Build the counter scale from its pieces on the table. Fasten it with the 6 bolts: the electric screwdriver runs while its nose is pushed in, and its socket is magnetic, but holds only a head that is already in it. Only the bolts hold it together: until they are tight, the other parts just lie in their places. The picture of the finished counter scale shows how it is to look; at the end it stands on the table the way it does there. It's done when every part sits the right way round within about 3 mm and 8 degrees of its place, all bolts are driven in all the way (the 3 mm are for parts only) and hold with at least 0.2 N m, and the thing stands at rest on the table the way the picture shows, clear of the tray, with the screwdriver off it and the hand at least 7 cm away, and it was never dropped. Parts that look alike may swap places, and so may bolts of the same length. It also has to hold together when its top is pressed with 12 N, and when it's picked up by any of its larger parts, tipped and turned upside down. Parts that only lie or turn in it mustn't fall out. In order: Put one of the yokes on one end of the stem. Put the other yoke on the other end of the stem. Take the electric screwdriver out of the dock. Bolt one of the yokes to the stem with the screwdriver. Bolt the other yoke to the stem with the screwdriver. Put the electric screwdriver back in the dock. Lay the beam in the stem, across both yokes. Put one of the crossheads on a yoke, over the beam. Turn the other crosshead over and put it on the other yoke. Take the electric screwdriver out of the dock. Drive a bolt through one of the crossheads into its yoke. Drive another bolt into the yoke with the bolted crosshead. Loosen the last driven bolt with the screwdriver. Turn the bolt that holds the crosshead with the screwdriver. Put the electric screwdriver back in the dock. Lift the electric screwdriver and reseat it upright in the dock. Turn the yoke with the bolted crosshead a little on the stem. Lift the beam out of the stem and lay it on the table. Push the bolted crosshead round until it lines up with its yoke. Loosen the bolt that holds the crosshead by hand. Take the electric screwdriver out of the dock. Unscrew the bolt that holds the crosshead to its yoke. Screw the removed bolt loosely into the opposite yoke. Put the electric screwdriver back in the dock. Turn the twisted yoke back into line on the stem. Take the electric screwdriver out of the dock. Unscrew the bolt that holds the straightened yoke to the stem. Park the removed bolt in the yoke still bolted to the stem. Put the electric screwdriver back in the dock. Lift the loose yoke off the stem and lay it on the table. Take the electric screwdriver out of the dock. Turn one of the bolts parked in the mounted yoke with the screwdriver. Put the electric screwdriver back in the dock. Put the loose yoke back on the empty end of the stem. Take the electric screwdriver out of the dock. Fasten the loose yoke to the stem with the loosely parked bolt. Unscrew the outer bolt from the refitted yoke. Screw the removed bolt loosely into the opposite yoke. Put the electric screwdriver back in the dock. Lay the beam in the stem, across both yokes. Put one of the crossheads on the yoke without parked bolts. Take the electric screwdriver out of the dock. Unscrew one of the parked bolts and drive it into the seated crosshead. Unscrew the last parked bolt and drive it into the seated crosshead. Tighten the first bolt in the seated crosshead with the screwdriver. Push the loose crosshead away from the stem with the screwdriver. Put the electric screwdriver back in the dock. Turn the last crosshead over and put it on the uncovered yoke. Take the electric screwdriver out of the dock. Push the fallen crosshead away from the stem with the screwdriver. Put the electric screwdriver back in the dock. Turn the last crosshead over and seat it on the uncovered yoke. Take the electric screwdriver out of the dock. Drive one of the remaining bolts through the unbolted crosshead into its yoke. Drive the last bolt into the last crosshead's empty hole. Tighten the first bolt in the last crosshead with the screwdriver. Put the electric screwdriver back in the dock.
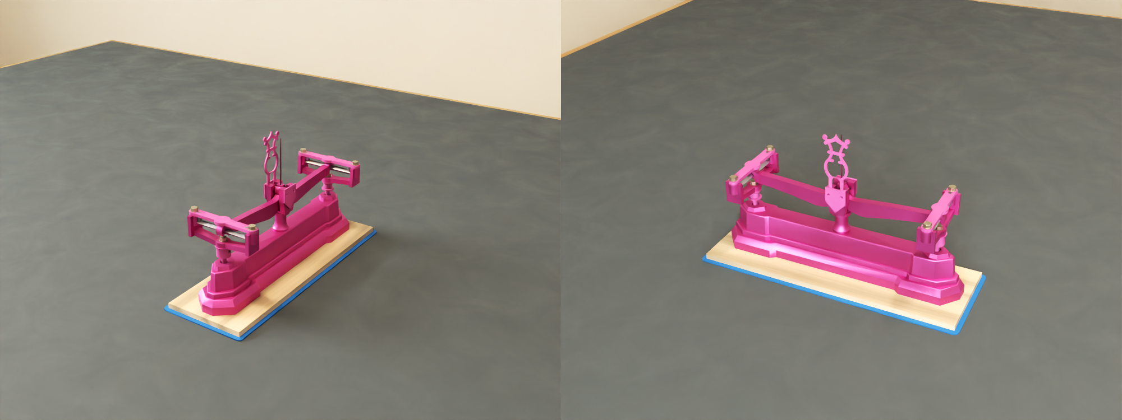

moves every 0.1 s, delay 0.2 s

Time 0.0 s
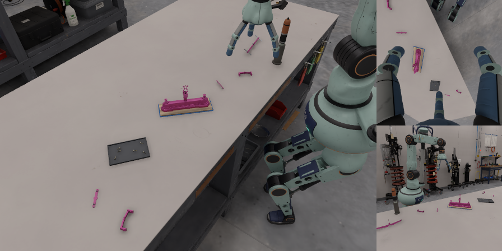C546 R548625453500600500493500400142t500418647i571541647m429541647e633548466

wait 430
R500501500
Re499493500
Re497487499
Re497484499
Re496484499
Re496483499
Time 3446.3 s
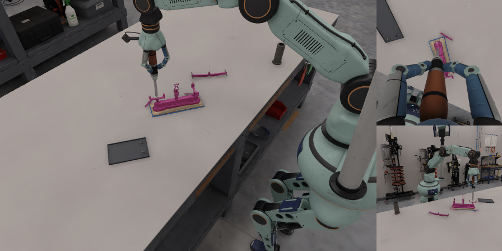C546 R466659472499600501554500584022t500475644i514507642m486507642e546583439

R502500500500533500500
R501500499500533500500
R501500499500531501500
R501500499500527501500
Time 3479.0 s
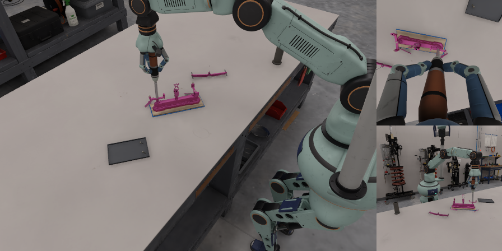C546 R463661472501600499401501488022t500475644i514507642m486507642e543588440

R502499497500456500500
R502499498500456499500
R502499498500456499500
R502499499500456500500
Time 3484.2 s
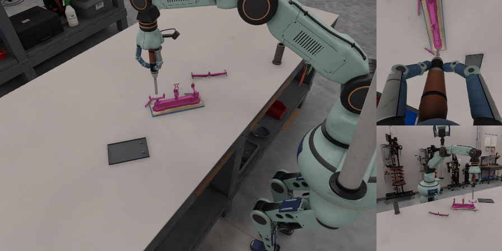C546 R465656470500600501453501412022t500475644i514507642m486507642e545584438

R499499500500533501500
R500499500500533501500
R500500500500532501500
R499500501500533501500
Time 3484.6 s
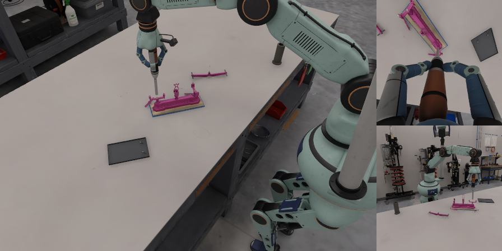C546 R464656470500600501420500441022t500475644i514507642m486507642e545584438

R499500501500533501500
R500500501500532501500
R500500502500533501500
R500500502500533501500
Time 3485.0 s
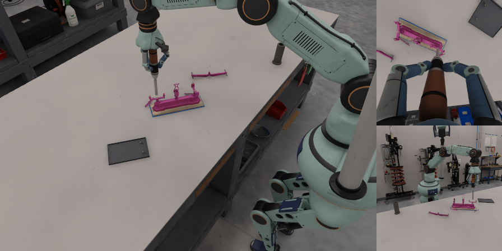C546 R464657470499600501401499487022t500475644i514507642m486507642e545583438

R500500501499533501500
R501500501499533501500
R501500502499533501500
R500500501500533501500
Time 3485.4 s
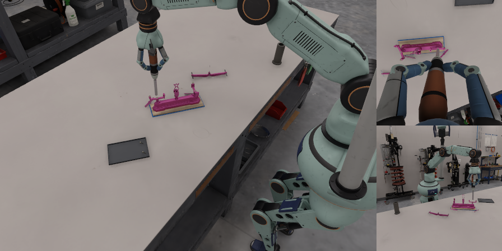C546 R464657471498600501409498542022t500475644i514507642m486507642e545583438

R500500501500532500500
R501500501499532500500
R501500501499533501500
R502500501500533501500
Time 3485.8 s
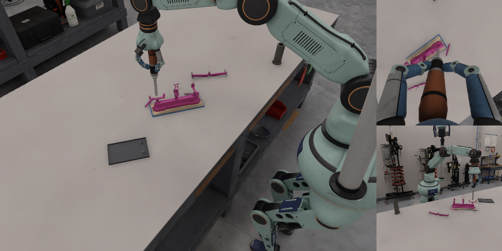C546 R464658471499600502441498581022t500475644i514507642m486507642e545584439

R502500501500532501500
R501500501499533501500
R501499501499533501500
R502500501499533501500
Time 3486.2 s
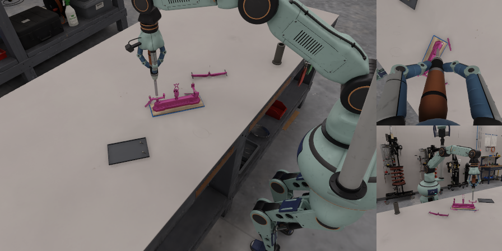C546 R465658472498600502487498599022t500475644i514507642m486507642e546583439

R502500500499532501500
R502500500500533500500
R501499500500533500500
R501500500499532501500
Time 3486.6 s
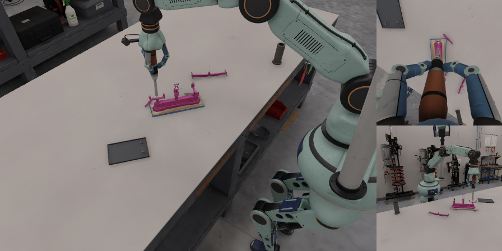C546 R465658472498600502531499595022t500475644i514507642m486507642e546582439

R502500500499532501500i480481483
R502500500499533500500
R501500499500533500500
R501500498500533501500
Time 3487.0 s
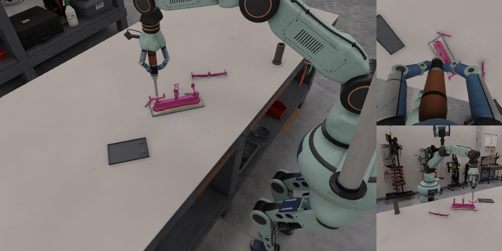C546 R466659472499600502573500568022t500475644i514507642m486507642e547582439

R502500498500531501500
R502500499499527501500m519485486
R500500499499522500500
R500499500500515500500
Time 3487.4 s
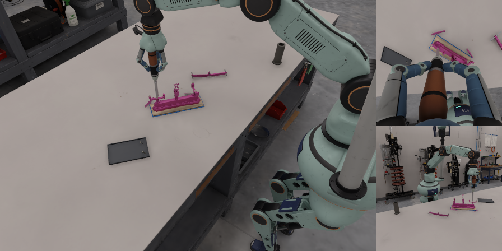C546 R466659472499600502598501522022t500475644i514507642m486507642e547581439

R500499500500509500500t500529483
hold
hold
Rt500529484
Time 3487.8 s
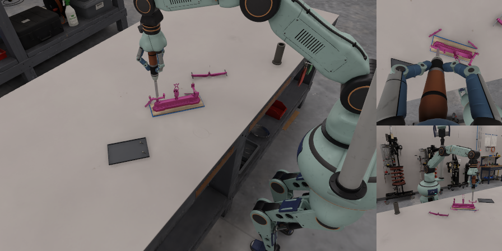C546 R466659472499600502600501506022t500475644i514507642m486507642e547582439

hold
hold
hold
hold
hold
hold
hold
hold
Ri480482483
hold
hold
hold
hold
hold
hold
hold
hold
Rm518484486
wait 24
R500500500
R499501500
R499502500
R499503500
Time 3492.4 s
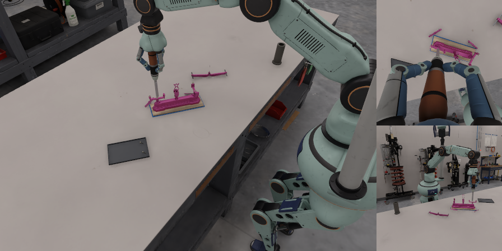C546 R466660472499600502600501506022t500475644i514507642m486507642e547582439

R499503500
R500503500
R500503500
R500499500m518483485
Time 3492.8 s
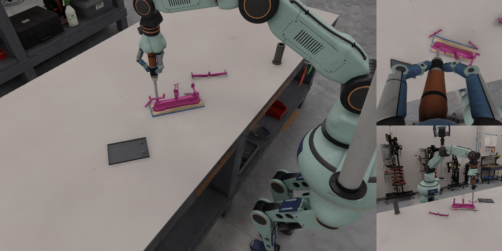C546 R466661472499600502600501506022t500475644i514507642m486507642e546583439

hold
hold
hold
hold
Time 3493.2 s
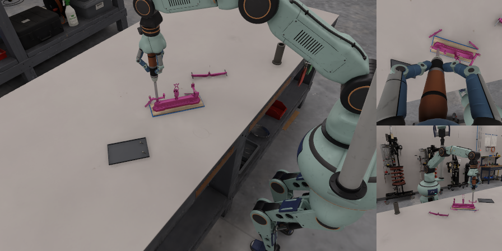C546 R466661472499600502600501506022t500475644i514507642m486507642e546583439

hold
hold
hold
hold
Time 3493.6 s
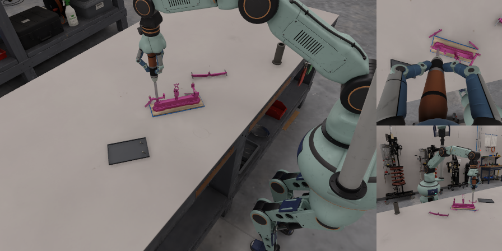C546 R466661472499600502600501506022t500475644i514507642m486507642e546583439

hold
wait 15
R500499500500498500500
R501500500500492500500
R501500501500483500500
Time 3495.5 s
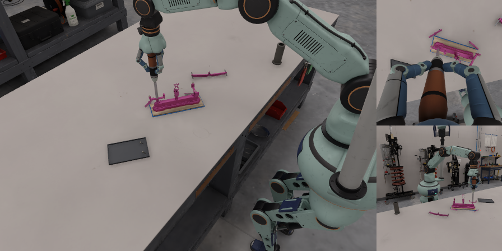C546 R466661472499600502600501507022t500475644i514507642m486507642e546583439

R500500501500471500500t500528484
R500500502500460500500
R500500502500456500500
R499500502500456500500
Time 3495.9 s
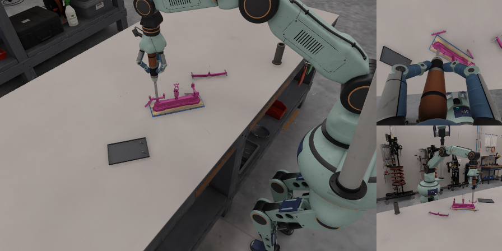C546 R466661472499600501592501540022t500475644i514507642m486507642e546583439

R498500502500456500500
R498500501500456500500t500529484
R498501501500455500500
R498500500500456500500
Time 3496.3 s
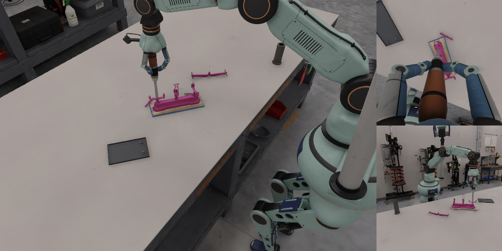C546 R465661473498600500539501592022t500475644i514507642m486507642e546584440

R499499500500456500500
R499499500500456500500
R498499500499455500500
R498499500499456500500
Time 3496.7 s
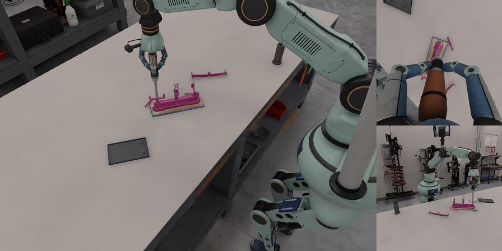C546 R465662473499600499480501598022t500475644i514507642m486507642e545585440

R499498499500456500500
R500498498500456500500
R499498498500456500500
R499498498500455500500
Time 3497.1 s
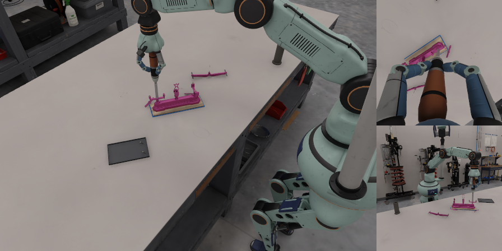C546 R464662473500600498418501557022t500475644i514507642m486507642e544587441

R499498498500456500500
R500498498500456500500
R500498498500456500500
R501498498500456500500
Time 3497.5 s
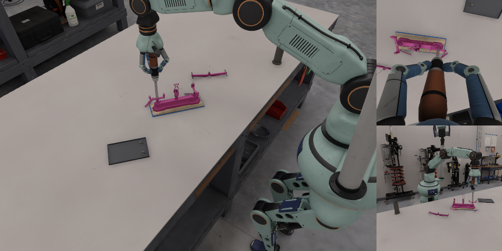C546 R463662472501600498400501493022t500475644i514507642m486507642e543589440

R501499497500455500500
R501499497500456500500
R501498497500456499500t500528484
R502498498500456499500m519484485
